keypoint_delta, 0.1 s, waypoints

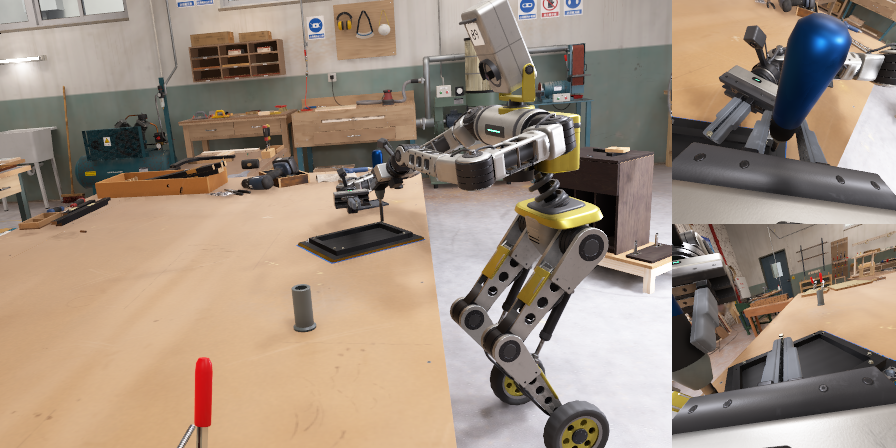R 28 421 1771, 14 0 -99, -99 0 -14, 2. L 105 373 1819, -37 53 76, 90 -1 44, 34. Base. Camera 521, -2 26 97, 100 8 0

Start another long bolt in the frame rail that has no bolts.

R501499500504501501495501500 L502495498488498497506497506 B500500500
